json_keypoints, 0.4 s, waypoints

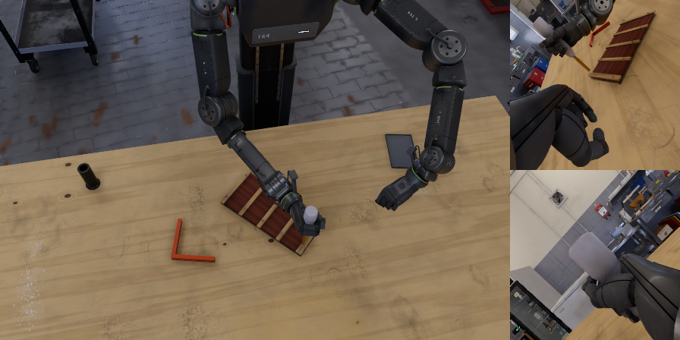R 645 16 198, 52 85 7, 84 -52 11, 0, tips 30 55 86, 16 30 59, 5 29 59, -7 25 56, -18 24 54. L 564 231 125, 0 0 -100, -26 97 0, 4, tips 15 -27 90, 15 -52 92, 5 -36 62, -9 -34 56, -18 -33 50. Base. Camera 1076 -270 1200, -54 11 -84, 18 98 1
{"right": {"points": [582.5, -86.3, 190.1, 636.5, 21.1, 197.1, 653.4, 10.6, 199.3], "thumb": [29.9, 54.8, 85.8], "index": [16.5, 30.3, 59.1], "middle": [4.6, 29.1, 59.0], "ring": [-7.5, 25.5, 55.7], "little": [-17.8, 24.5, 53.6]}, "left": {"points": [564.3, 230.6, 244.9, 561.0, 242.6, 124.9, 567.4, 219.2, 124.9], "thumb": [14.8, -27.0, 90.4], "index": [15.0, -51.5, 91.9], "middle": [5.3, -36.3, 62.2], "ring": [-8.5, -33.7, 55.5], "little": [-17.6, -33.2, 50.3]}, "base": [0.0, 0.0, 0.000]}

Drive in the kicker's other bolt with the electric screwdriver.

{"right": {"points": [583.0, -86.8, 183.5, 637.0, 20.7, 189.1, 653.9, 10.2, 191.6], "thumb": [29.0, 61.0, 81.4], "index": [17.5, 39.0, 46.0], "middle": [3.9, 38.1, 47.0], "ring": [-8.6, 36.4, 43.6], "little": [-18.0, 33.4, 37.6]}, "left": {"points": [564.3, 230.7, 245.0, 561.0, 242.7, 125.0, 567.4, 219.1, 125.0], "thumb": [14.9, -27.1, 90.4], "middle": [5.4, -36.3, 62.3], "little": [-17.5, -33.2, 49.5]}}
